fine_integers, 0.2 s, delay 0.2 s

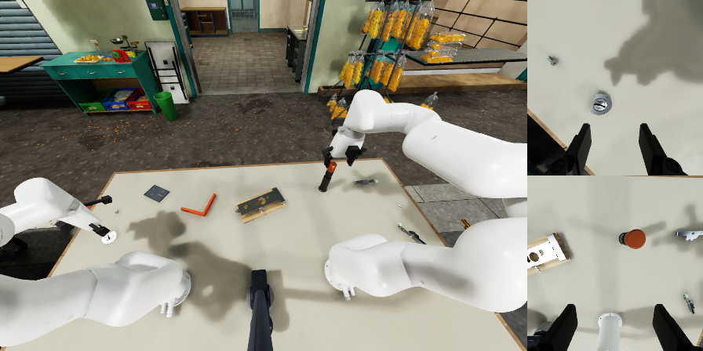R 400 -348 296, 0 0 -100, 2 -100 0, 89. L 273 642 126, 0 1 -100, -54 -84 0, 61. Camera -83 -6 805, 65 -5 -76, -8 -100 0
39970,-34834,29599,-31407,-371,11,8900,27337,64187,12596,-30122,8762,40,6068

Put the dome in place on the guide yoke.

40086,-35129,29001,-31391,1022,36,8900,27369,64157,12614,-30108,8792,26,6064
